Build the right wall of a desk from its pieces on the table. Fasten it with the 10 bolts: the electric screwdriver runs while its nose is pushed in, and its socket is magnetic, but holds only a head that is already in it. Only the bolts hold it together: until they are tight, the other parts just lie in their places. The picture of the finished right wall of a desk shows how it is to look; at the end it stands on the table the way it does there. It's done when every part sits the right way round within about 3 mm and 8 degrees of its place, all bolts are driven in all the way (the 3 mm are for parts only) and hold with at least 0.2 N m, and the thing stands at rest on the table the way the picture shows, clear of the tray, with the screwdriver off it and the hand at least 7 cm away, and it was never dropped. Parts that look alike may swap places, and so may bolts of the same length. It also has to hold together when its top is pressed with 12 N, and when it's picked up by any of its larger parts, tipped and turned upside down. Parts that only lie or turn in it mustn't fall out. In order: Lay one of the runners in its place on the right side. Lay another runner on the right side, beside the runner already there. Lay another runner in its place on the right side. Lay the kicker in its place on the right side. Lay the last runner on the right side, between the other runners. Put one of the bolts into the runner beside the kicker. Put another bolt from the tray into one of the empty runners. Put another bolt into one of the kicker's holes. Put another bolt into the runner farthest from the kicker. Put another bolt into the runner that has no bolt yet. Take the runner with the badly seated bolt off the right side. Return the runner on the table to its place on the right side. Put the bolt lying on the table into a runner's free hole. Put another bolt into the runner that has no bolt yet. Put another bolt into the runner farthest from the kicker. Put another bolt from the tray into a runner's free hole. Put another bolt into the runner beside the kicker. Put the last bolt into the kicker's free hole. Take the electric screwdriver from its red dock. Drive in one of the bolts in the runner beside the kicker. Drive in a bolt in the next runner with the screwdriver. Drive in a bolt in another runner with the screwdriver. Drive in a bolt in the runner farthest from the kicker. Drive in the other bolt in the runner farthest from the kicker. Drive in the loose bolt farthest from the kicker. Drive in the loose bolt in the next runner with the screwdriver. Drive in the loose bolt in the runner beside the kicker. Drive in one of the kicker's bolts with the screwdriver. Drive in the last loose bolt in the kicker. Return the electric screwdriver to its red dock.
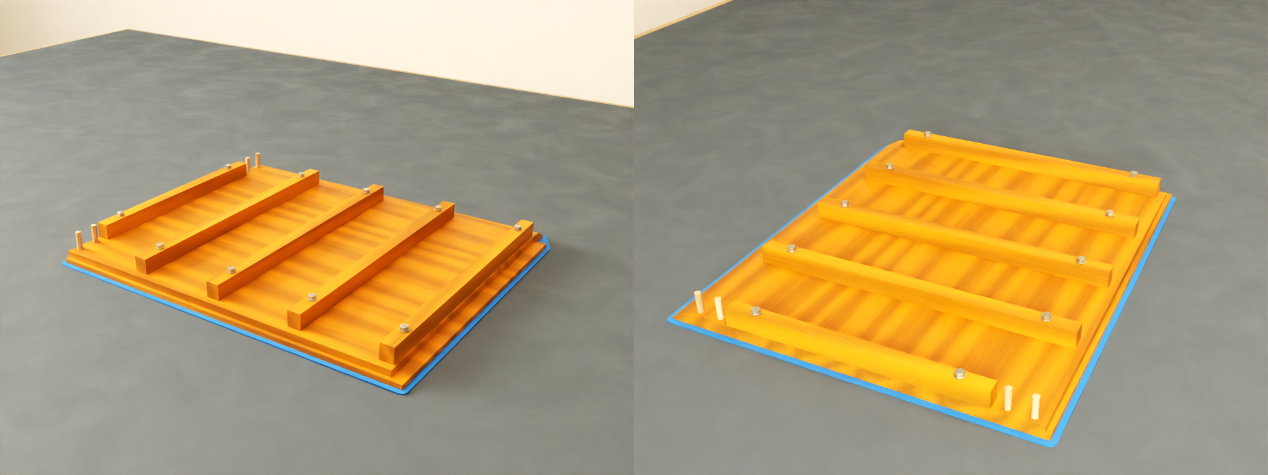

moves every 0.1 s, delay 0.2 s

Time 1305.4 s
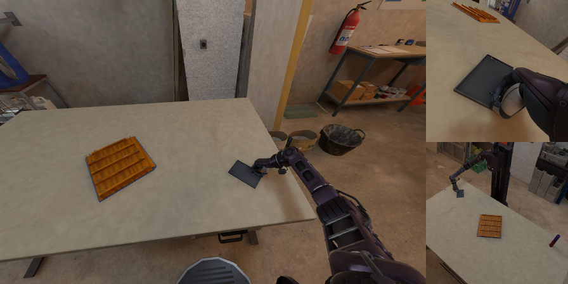C545 R555659346480595476423500563000t515534590i517544591m505537560r492534553l482533548e583604279 E495545

R499496499r500500498e505497500
R499493500l500500498
R500490500r500501498l500501499e507494500
R499489499
R499492499
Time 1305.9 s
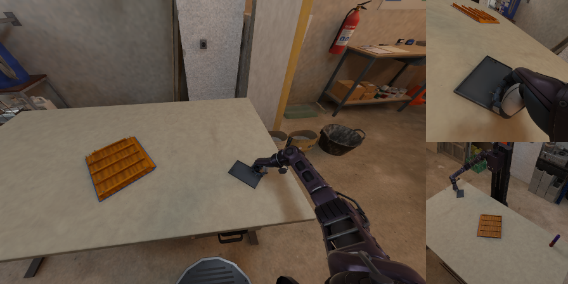C545 R555657346480595476423500563000t515534590i516544591m505537557r492534551l482534546e585603278 E495545

R499496499e504496500
hold
hold
hold
hold
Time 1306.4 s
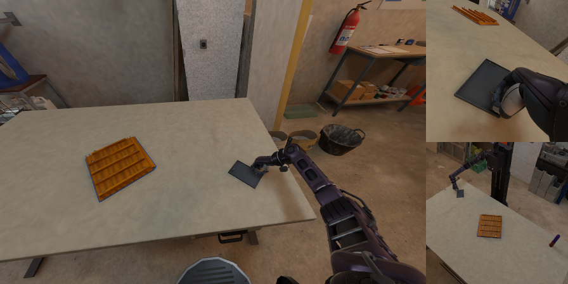C545 R555655346480595476423500563000t515534590i516544591m505537557r492535550l482534546e586602278 E495545

hold
hold
hold
hold
hold
hold
hold
hold
hold
hold
Rt500503499
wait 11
Rt501502499
hold
hold
hold
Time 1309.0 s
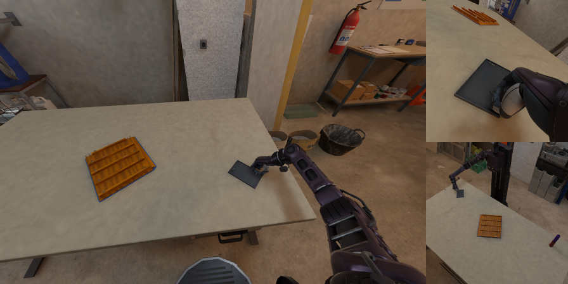C545 R555655346480595476423500563000t515534590i516544591m505537557r492535550l482534546e586602278 E495545

hold
hold
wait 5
R500497499
R499493498
R499487500501500499500i500498499
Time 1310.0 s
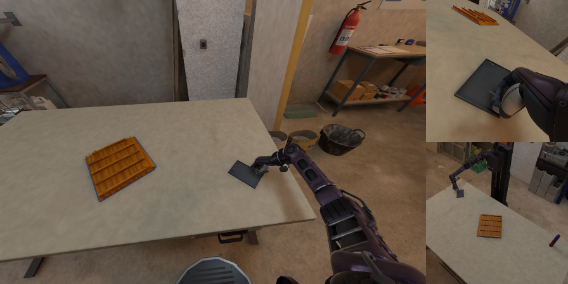C545 R555654346480595476423500563000t515534590i516544591m505537557r492535550l482534546e587602278 E495545

R500482502502500498500
R500480506503501497500
R500480511505503495500
R499483517508504492500
R498485521510504489500
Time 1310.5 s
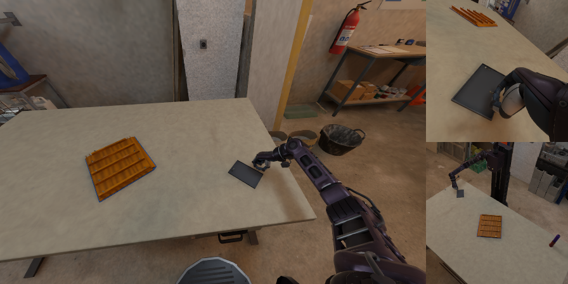C545 R556645350486598483424501566000t515534590i516544591m505537557r492535550l482534546e590599278 E495545

R498487523511504488500
R497489522511505487500
R497490520511505487500
R498491518511505487500
R499492514511505486500
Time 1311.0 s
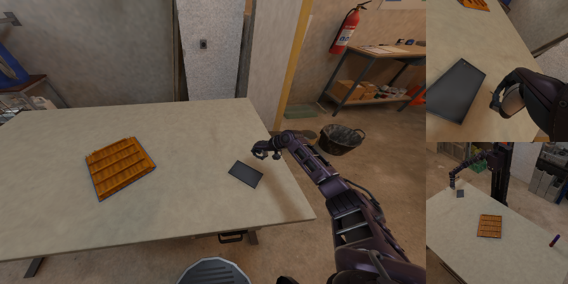C545 R556640361506600500430504572000t516534590i516544591m505537557r492535550l482534546e588596282 E495545

R498495509511505486500
R497497506511505486500
R496498503510505487500
R496498501509504488500
R496498501508504489500
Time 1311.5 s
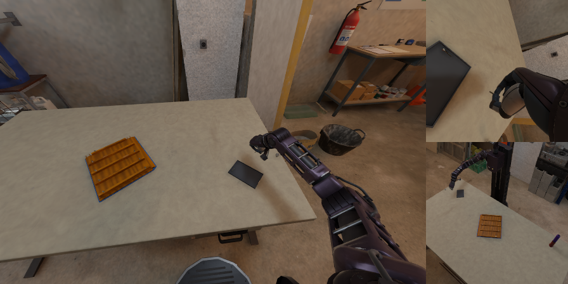C545 R556637367532593517439506579000t516534590i516544591m505537557r492535550l482534546e587597282 E495545

R497499501506503492500
R498500500503502495500
R499500500501501497500
hold
R499499499
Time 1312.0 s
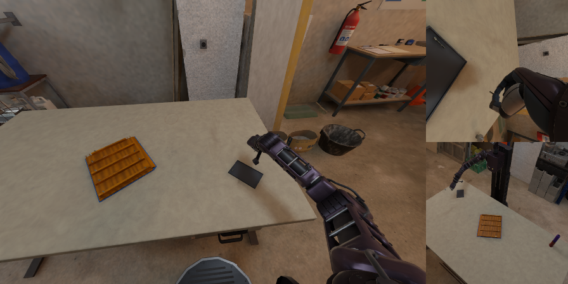C545 R556637368545586524444507582000t516534590i516544591m505537557r492535550l482534546e585599282 E495545

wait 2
B500501500
B501504500
B501510500
B502518501
B503525501
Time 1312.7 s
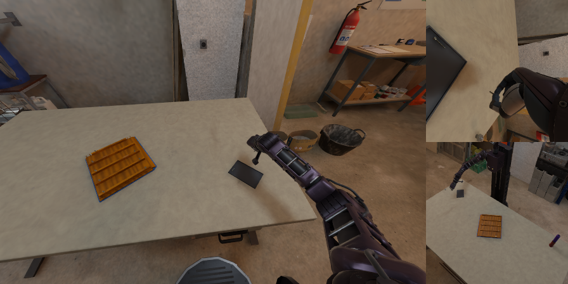C545 R556636368545586524444507582000t516534590i516544591m505537557r492535550l482534546e583599282 E495545

B504531501
B505537501
B506542502
B507548502
B507553502
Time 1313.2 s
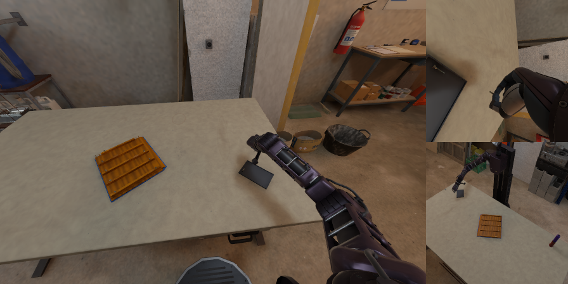C545 R555636368545586524443507582000t516534590i516544591m505537557r492535550l482534546e581599283 E495545

Rt499503498 B507558502
B508561502
B509564502
Rt500502499 B509567502
B509570503
